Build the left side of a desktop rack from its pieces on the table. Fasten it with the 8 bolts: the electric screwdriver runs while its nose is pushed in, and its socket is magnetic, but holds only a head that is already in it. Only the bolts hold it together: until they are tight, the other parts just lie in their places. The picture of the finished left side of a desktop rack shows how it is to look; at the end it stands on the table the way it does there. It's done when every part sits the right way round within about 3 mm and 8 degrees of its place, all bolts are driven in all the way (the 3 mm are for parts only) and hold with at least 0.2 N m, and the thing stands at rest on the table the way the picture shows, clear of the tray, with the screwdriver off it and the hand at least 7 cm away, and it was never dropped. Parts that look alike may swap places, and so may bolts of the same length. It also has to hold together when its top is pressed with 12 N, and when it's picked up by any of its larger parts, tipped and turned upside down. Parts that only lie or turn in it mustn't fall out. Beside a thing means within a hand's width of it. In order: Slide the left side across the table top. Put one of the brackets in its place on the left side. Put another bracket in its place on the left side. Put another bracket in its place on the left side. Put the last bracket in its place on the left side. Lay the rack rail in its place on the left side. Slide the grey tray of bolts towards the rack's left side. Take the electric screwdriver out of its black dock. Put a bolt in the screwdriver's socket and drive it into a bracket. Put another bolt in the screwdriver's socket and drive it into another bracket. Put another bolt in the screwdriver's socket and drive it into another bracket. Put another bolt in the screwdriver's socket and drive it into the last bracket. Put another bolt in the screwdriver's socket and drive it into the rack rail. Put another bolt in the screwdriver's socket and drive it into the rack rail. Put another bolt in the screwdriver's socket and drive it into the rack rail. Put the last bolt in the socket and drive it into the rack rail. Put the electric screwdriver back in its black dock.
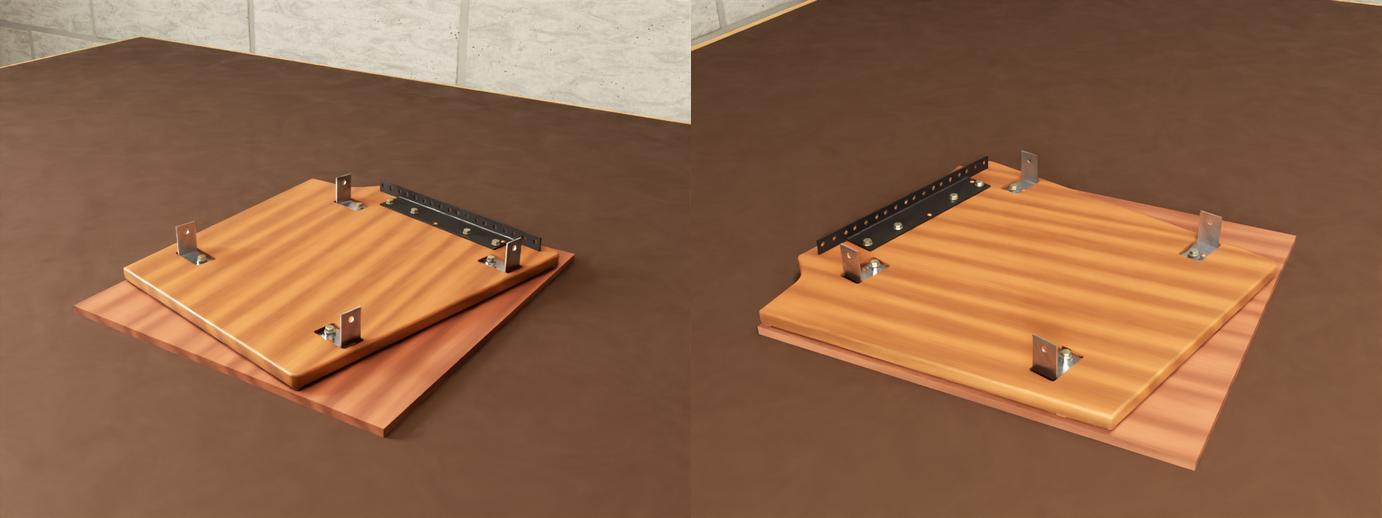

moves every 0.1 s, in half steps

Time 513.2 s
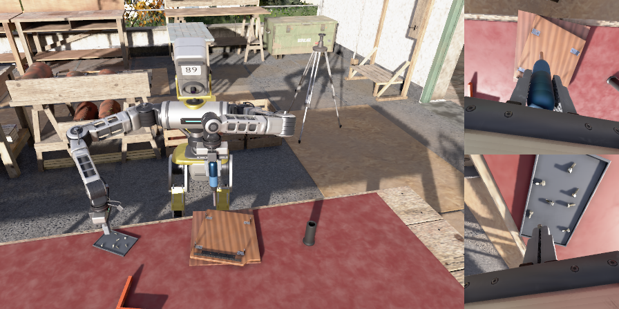C532 R378743491501600500513500401001e344668552 L485682505501600501600499501032e551641528

R549468499500502471500
R574478500501504459500
R595486503503504448500
R610490504503506440500
R616492505503506434500
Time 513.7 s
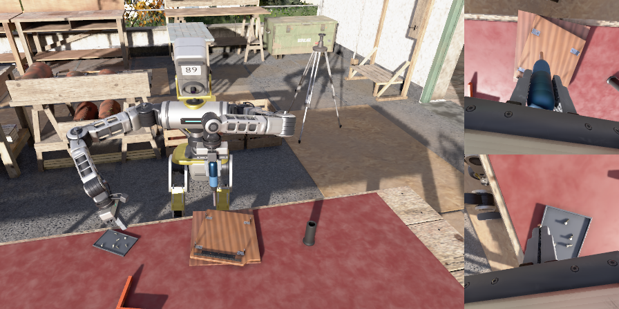C532 R399737492540592501509497400001e344671553 L485682505501600501600499501032e551641528

R614490505503504434500e508536498
R612488503503504434500
R609488502503504434500
R607488500506504435500
R603488501506504437500
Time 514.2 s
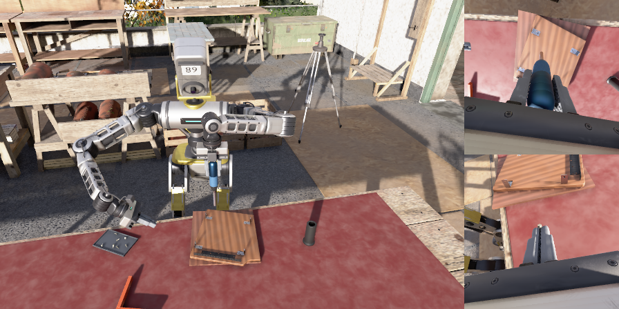C532 R430734492586552502504498400001e349684551 L485682505501600501600499501032e551641528

R597488503504504446500
R587490505503502458500
R573494504502502473500
R556498502503502485500
R537498500501500494500e518508488
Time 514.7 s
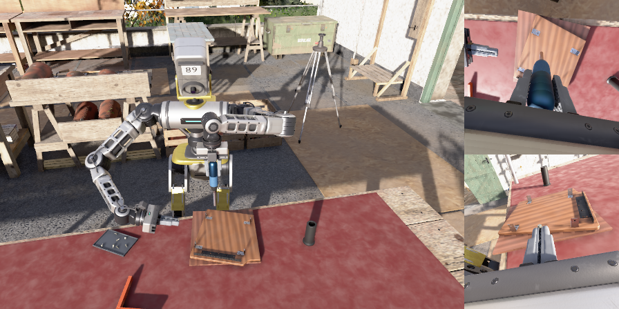C532 R451732493598520501501500400001e359699549 L485682505501600501600499501032e551641528

R523500501
R510500500
hold
hold
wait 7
L498498498
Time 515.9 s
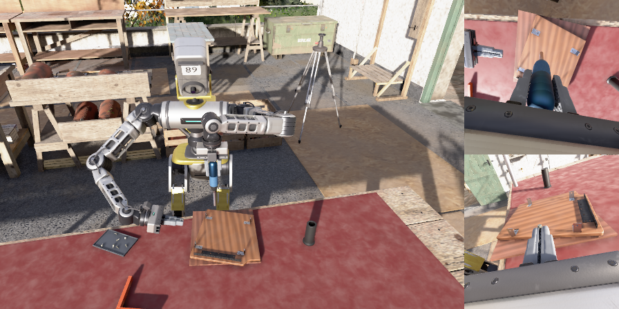C532 R454732493598519502502500400001e360699548 L485682505501600501600499501032e551641528

L491498496
L477498491
L459500483
L445502475
L430504471e431490477
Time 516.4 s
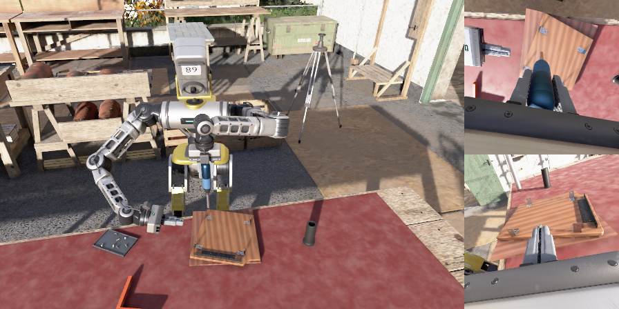C532 R454732493598519502502500400001e360699548 L477682501501600501600499501032e543641524

L421506469
L424508470
L435512474
L448512477
L459510483
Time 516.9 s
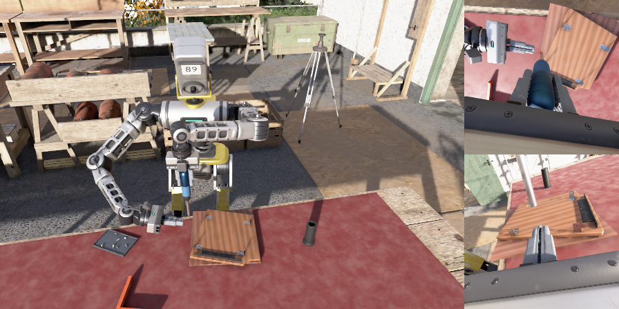C532 R454732493598519502502500400001e360699548 L459686493501600501600499501032e524641520

L475508489
L488506492
L495502497
hold
hold
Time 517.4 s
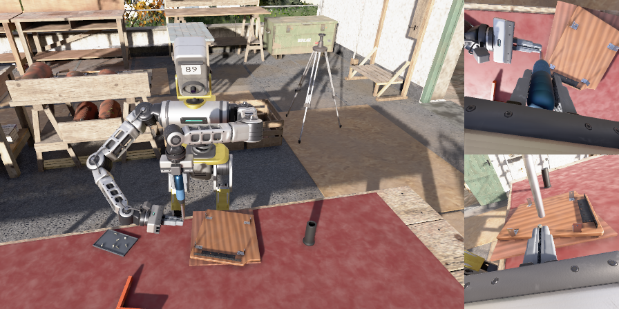C532 R454732493598519502502500400001e360699548 L455687492501600501600499501032e520642519

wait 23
L498500502
L497504505500498500500
L495506507500496500500
L495508507
L495508505500498500500
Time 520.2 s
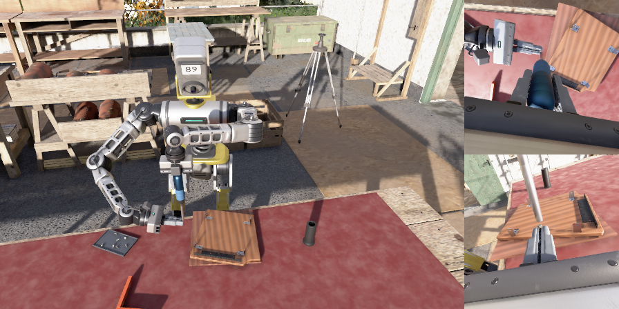C532 R454732493598519502502500400001e360699548 L454689493501600501600499503032e520643519

L498508502
L500506500
L502502498
hold
R500498502 L502498502
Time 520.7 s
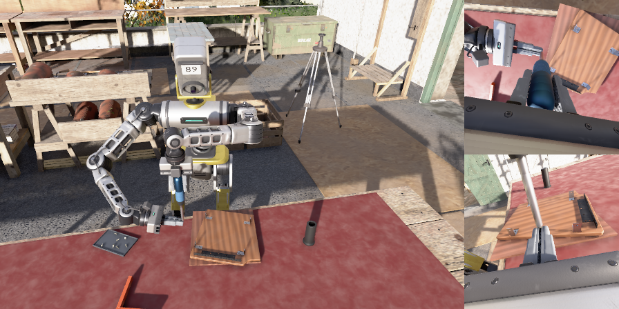C532 R454732493598519502502500400001e360699548 L454690493501600501600499504032e520643519

hold
L500498502
L498500502
hold
L498500500
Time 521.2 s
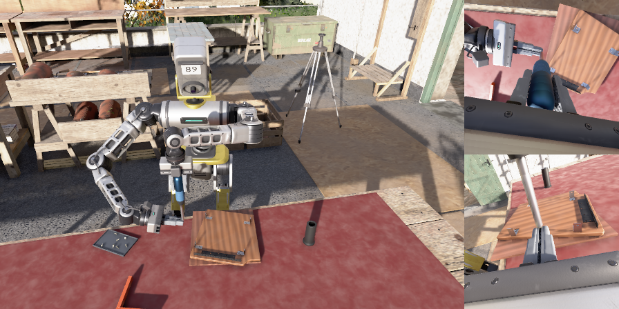C532 R454732493598519502502500400001e360699548 L454690493501600501600499504032e520643519

L497498497
L499498496
L502498498
L504500499
L504500499
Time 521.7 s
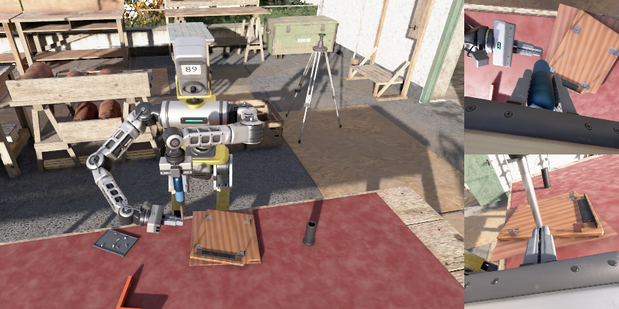C532 R454732493598519502502500400001e360699548 L454690493501600501600499503032e520643519

L502500502
L501498504498502498500
L501498504498508498500
L500500500500520498500
L500500498500534498500
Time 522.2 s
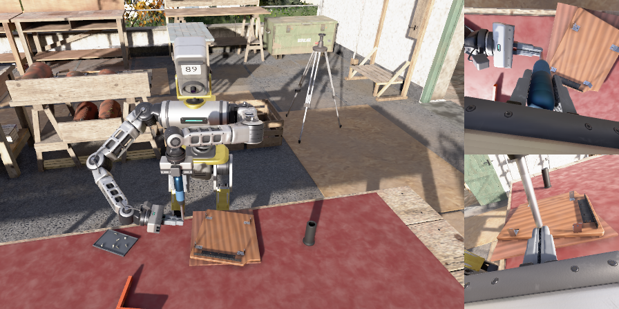C532 R455732493598519502502500400001e360699548 L454690493501600500600499496032e520644519

L500500498500550498500
L500498498500560500500
L500498498500566500500
L500498500498568500500
L502498500498568500500
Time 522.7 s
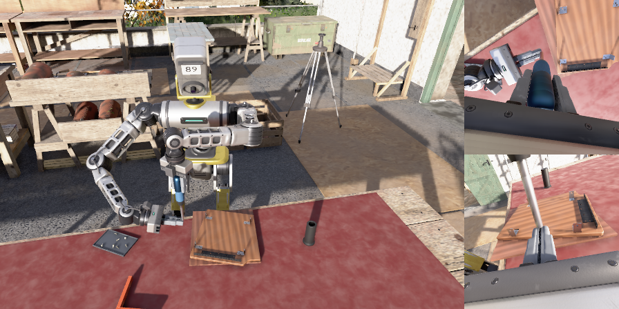C532 R454732493598519502502500400001e360699548 L454691493501600501583499444032e520645518

L502498500498558500500
L502500498498540500500
hold
L500498498500490498500
L500498500498470498500
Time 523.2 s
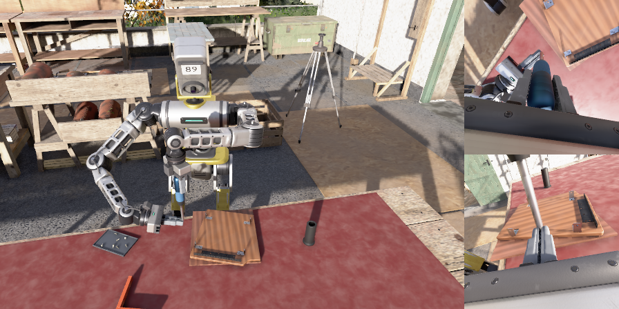C532 R454732493598519502502500400001e360699548 L454691493501600501565500424032e520646518

L500498502498462500500
L500498502498460500500
L498498500498460498500
L498498500500460498500e497488503
L498498498500460500500
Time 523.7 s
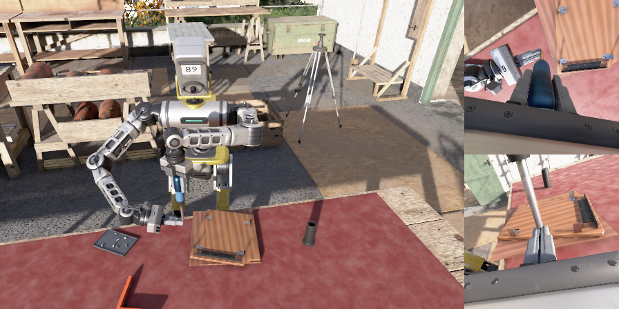C532 R454732493598519502502500400001e360699548 L454691493501600501588499453032e520645518

L500498498498462500500
L500498500498468500500
L502498500498478500500
R500500500 L502498500498488500500
hold
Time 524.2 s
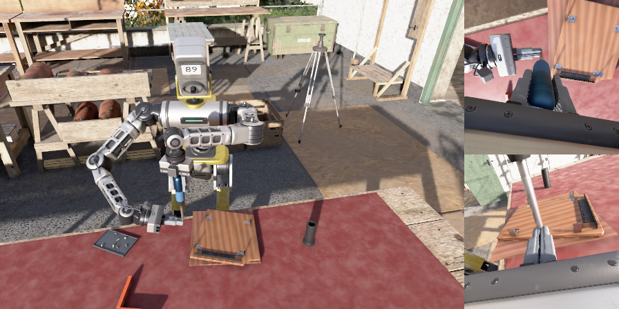C532 R454732493598519502502500400001e360699548 L454691493501600501597499476032e520644519

hold
hold
hold
hold
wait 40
R500500500500500500514
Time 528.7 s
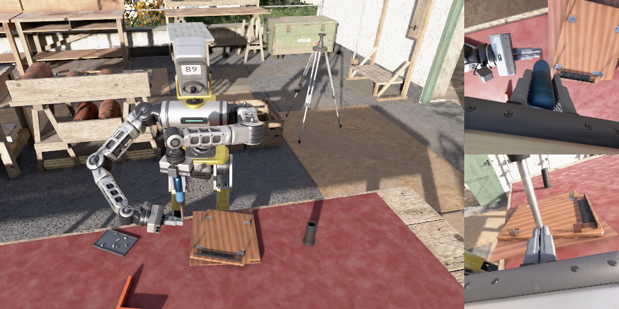C532 R454732493598519502502500400001e360699548 L454691493501600500597499476032e520644519

R500500500500500500513
hold
hold
hold
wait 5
L500496500
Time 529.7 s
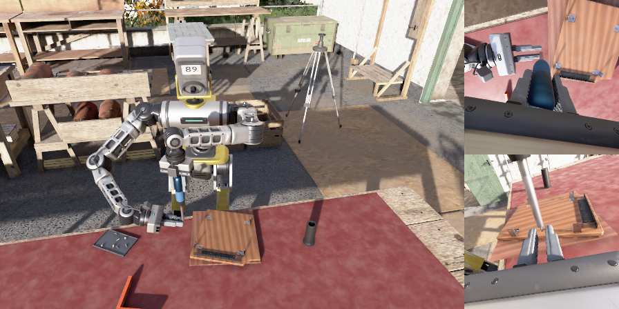C532 R454732493598519502502500400014e360699548 L454691493501600500597499476032e520644519

L500492500
L500486500
R494500501 L503486497
R484502502 L509488494
R465502498506502507500 L529494485502496500500
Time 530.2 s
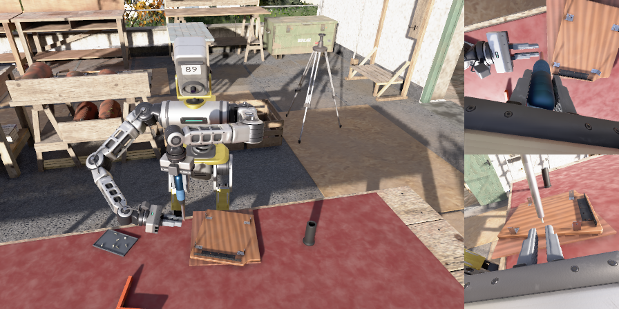C532 R453732493598519502502500400014e359699549 L455688493501600500597499476032e521643519

R445502494516504515496 L550500476502492500500
R426502490529510526500 L571506468500490500500
R411506489540516540500 L581508461500490500500
R401508488551524552500 L585510460500490500500
R392510485556532557500 L585512460500488500500
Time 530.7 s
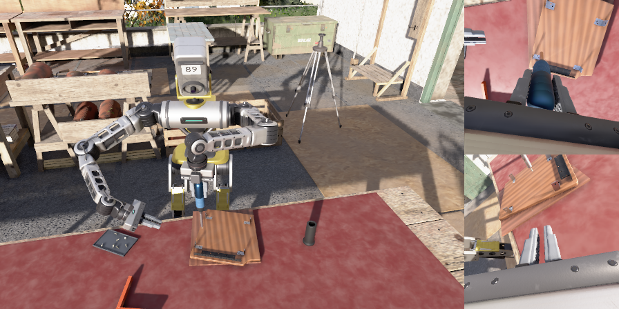C532 R429734490585552500480532407009e350684550 L476691483501600501599499486032e534645520

R388514484554540559500 L585512458500488500500
R385516483551546560500 L584512456500488498500
R387514482545552562500 L585512458500490498500
R386510485539556563500e500440490 L585512458500490500500
R388508484533560562500 L579514460500488500500
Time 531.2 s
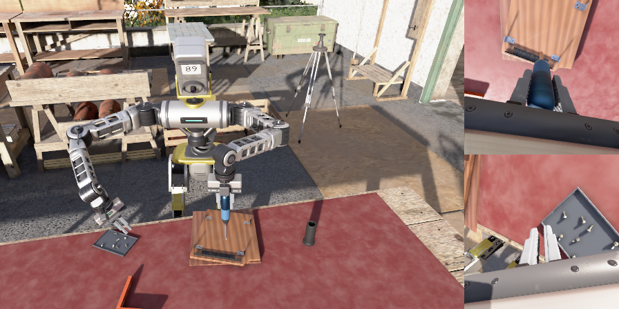C532 R398737486543590499423536448009e346666549 L499694471501600501600499496032e546648523

R390510484524564560500 L572516463500490500500
R398516486516560554500 L552524474500494500500
R413520487511550547500 L529532485498496500500
R440526489506536534500 L511530493
R466532495502522520500 L502520500
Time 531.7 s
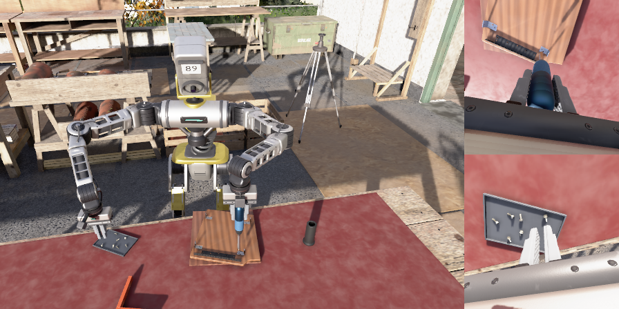C532 R375742483503600500400503492009e349660546 L509702466500600501600500501032e550652525

R485530499502510510500 L498508500
R496524499
R500512500
hold
hold
